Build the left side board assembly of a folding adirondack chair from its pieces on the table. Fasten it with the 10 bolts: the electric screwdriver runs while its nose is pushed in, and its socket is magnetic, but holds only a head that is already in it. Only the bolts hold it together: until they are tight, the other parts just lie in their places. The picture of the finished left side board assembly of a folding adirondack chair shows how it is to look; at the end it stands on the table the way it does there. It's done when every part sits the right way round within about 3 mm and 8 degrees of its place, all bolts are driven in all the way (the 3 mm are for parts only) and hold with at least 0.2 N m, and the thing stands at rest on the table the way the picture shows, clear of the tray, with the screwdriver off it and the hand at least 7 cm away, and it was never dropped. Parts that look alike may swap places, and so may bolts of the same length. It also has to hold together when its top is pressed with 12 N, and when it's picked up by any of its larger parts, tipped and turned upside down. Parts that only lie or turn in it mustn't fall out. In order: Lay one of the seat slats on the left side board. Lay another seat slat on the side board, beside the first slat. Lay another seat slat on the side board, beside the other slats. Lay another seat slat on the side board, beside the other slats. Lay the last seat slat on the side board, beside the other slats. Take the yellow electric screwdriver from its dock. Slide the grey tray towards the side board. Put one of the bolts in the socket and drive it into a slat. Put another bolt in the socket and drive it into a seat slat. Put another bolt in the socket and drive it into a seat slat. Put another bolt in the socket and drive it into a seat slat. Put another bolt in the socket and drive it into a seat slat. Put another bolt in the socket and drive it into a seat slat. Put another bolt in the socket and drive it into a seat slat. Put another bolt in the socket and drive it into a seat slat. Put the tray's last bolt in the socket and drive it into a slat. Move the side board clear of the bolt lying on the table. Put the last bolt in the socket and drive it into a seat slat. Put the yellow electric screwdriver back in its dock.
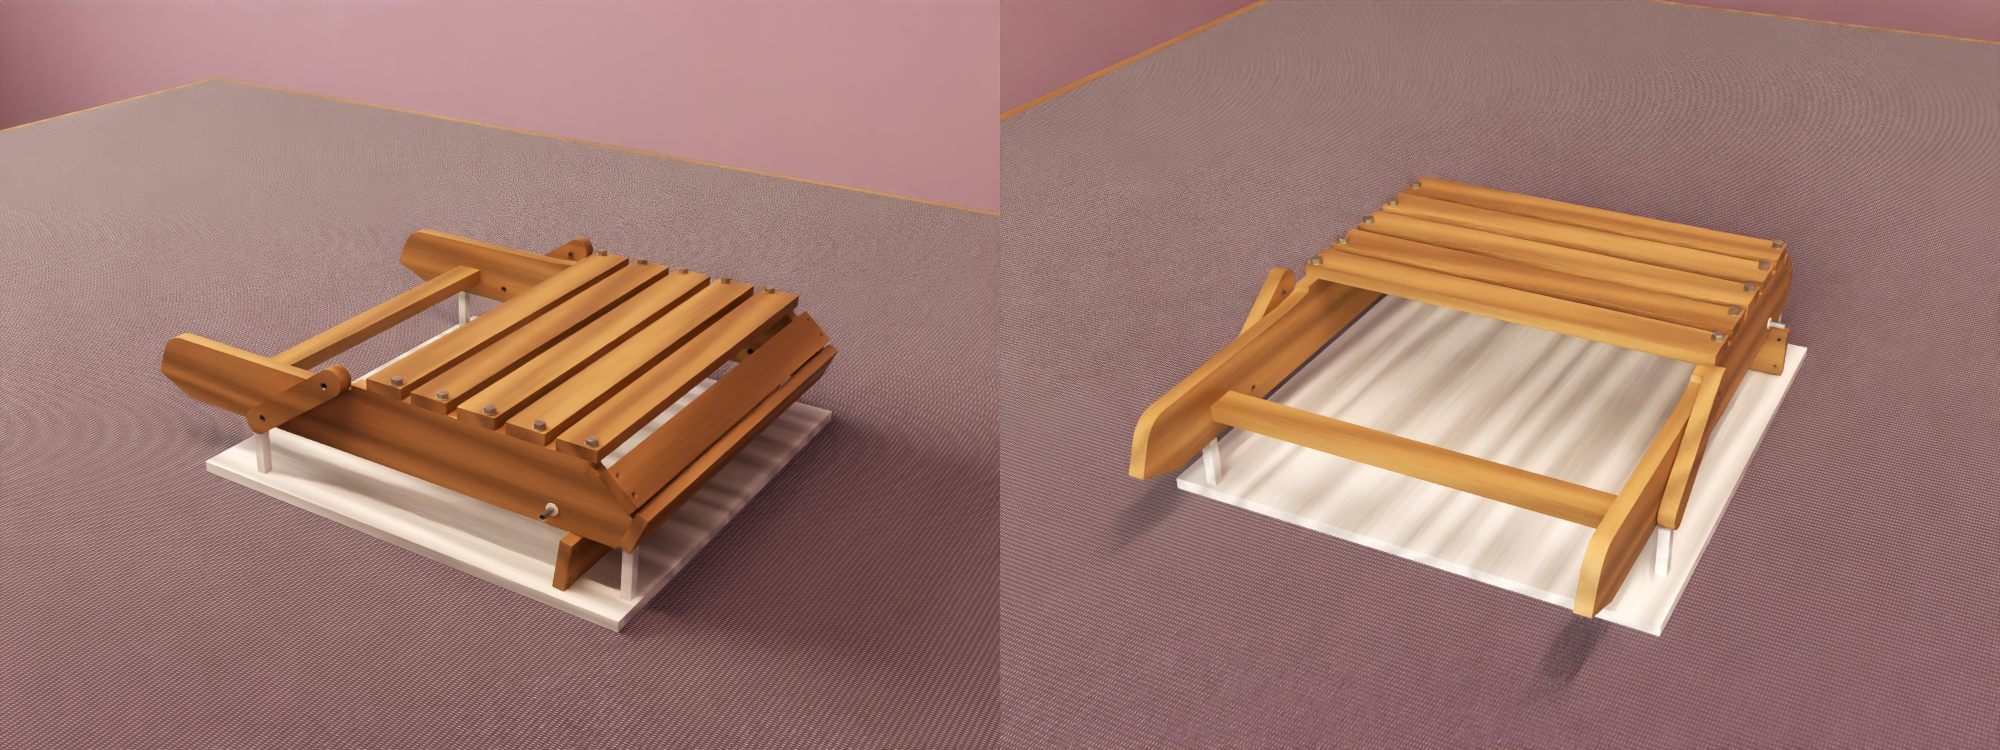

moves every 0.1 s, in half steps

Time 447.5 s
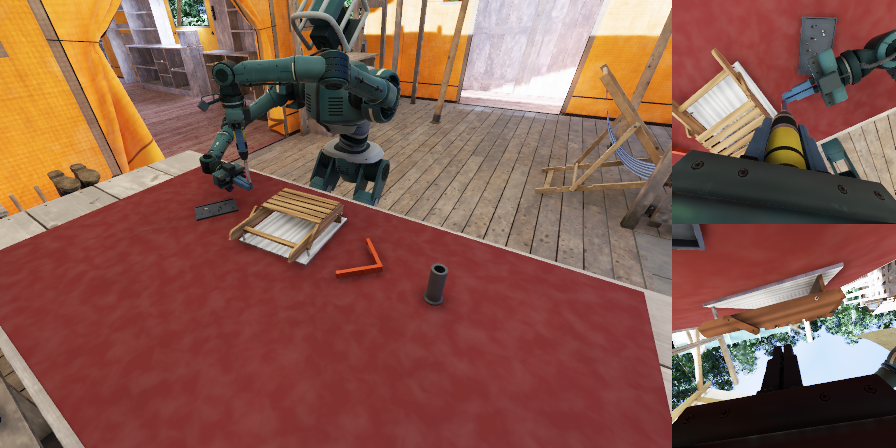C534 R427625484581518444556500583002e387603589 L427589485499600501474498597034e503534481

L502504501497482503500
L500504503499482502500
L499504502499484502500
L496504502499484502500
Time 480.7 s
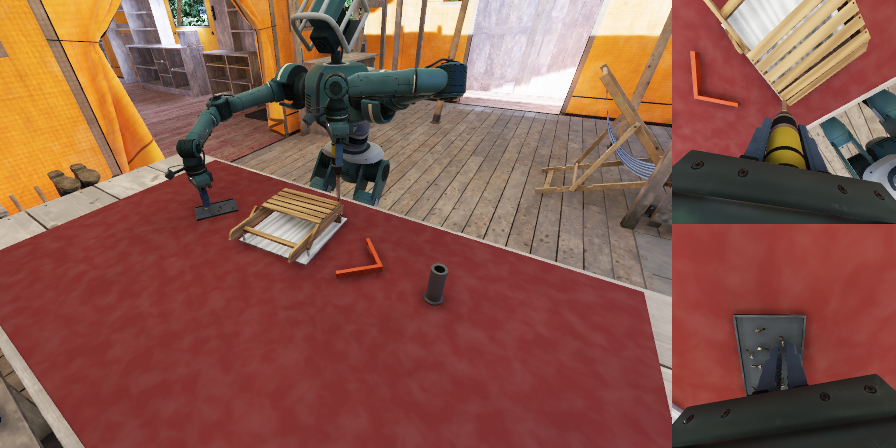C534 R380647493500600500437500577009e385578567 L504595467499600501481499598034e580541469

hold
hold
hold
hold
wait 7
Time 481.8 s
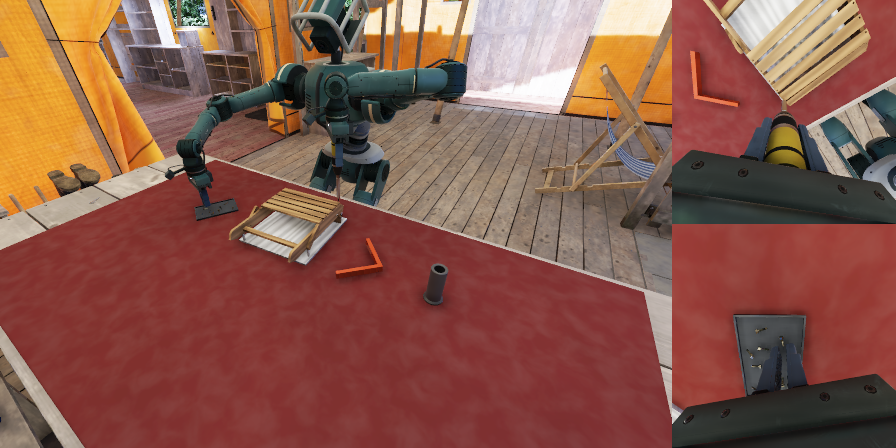C534 R380647493500600500437500577009e385578567 L504595467499600501481499598034e580541469

hold
hold
hold
hold
hold
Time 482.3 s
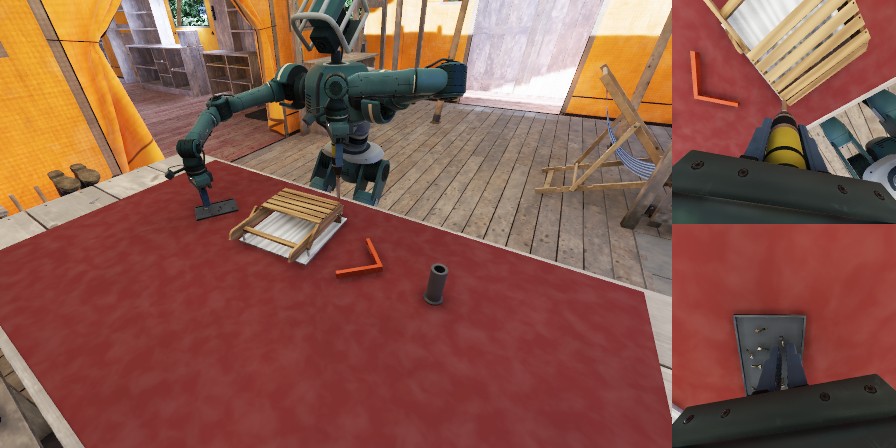C534 R380647493500600500437500577009e385578567 L504595467499600501481499598034e580541469

hold
hold
hold
hold
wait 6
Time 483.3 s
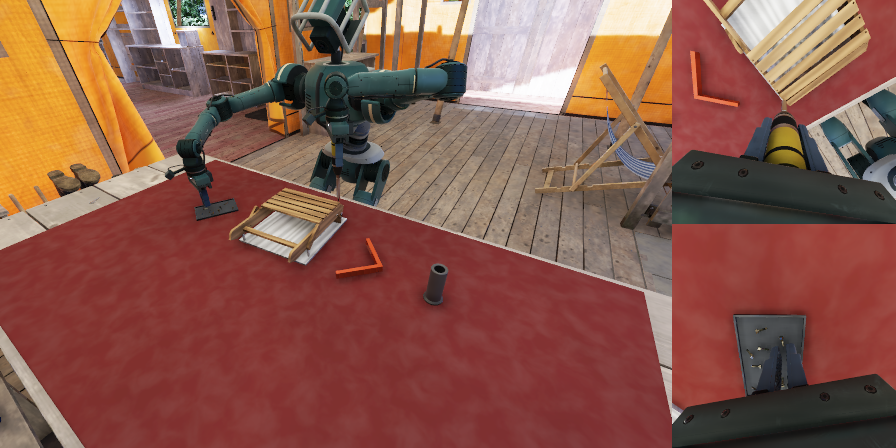C534 R380647493500600500437500577009e385578567 L504595467499600501481499598034e580541469

hold
hold
hold
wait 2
R500502500 L500500500
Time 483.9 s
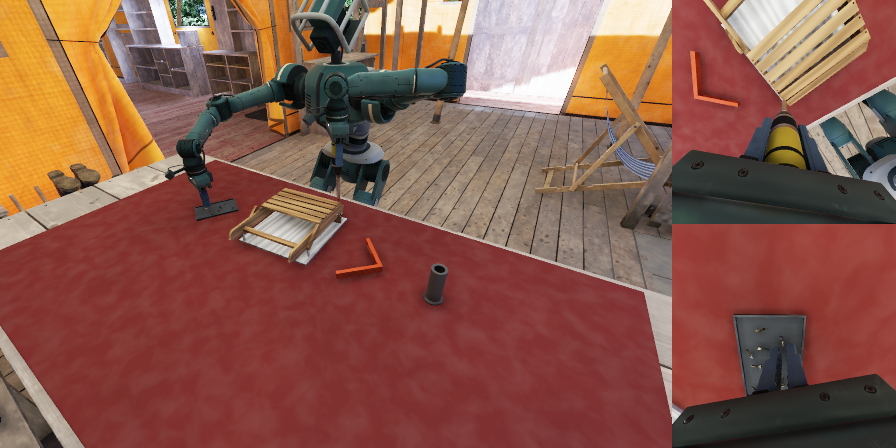C534 R380647493500600500437500577009e385578567 L504595467499600501481499598034e580541469

R501504498 L499502502
R501510498500502500500 L499504502498500499500
R500512500 L500504500
R499514502 L500504500
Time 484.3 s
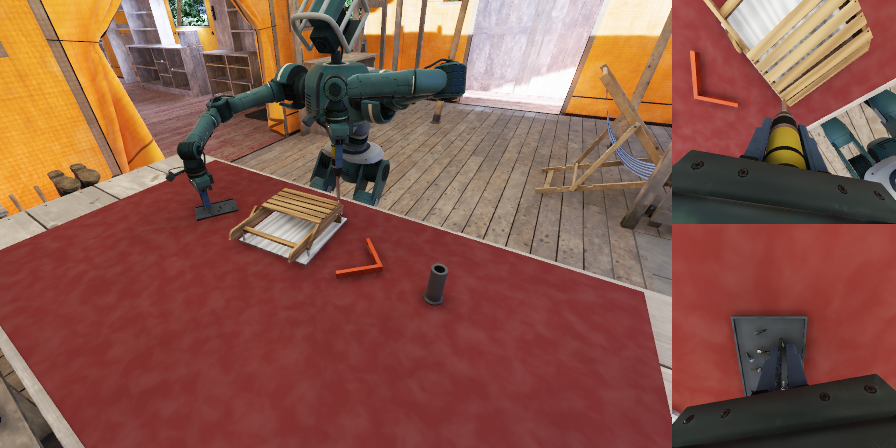C534 R380649493501600500437500578009e385579566 L504596467499600500481500598034e579541469

R500512500 L500504500
R500510500
R500506500
R499504502
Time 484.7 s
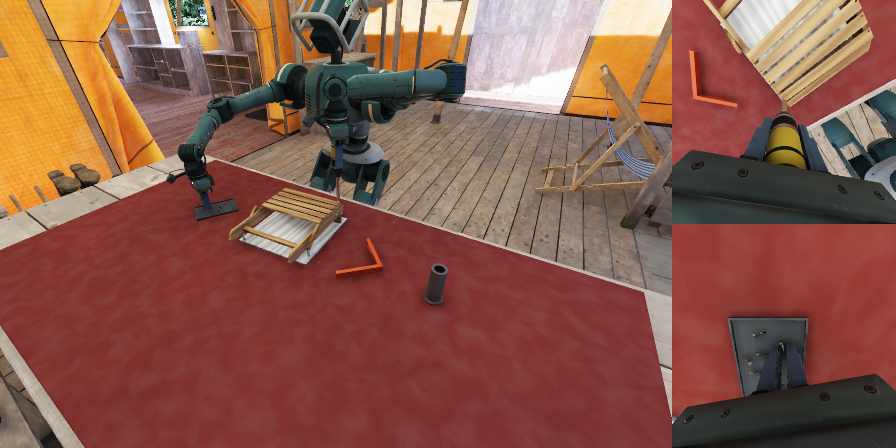C534 R380651493501600500437500578009e386580566 L504597467499600500481500598034e579541469

hold
L499502502
hold
L497502500
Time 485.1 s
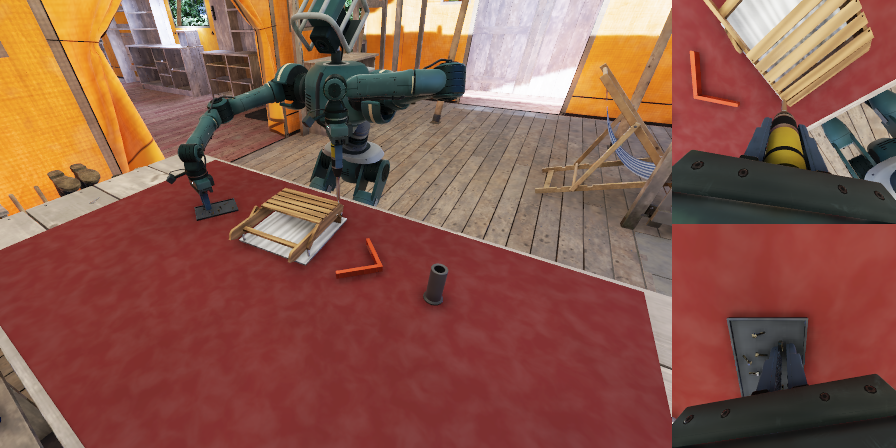C534 R380651493500600500437500578009e386580566 L504597467500600500481500598034e579541469

L497502497
L500502497
L503502497
hold
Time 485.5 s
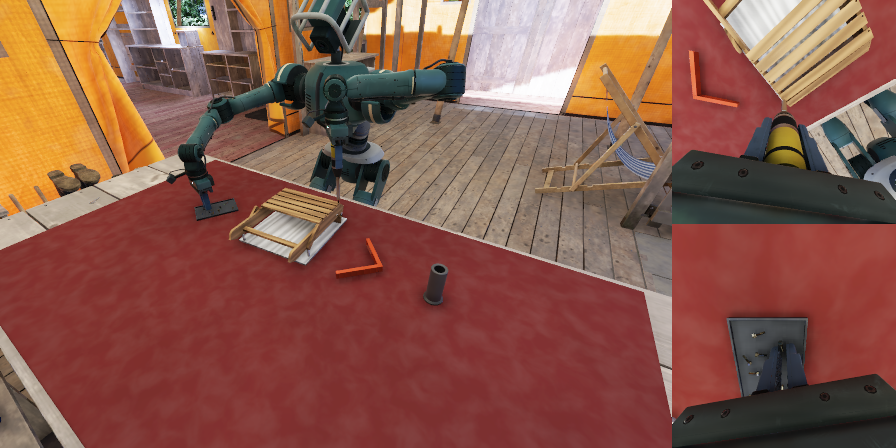C534 R380651493500600500437500578009e386580566 L504597467499600501481499598034e579541469

L501502498499500502500
L500502500
L500504500
hold
L498504499
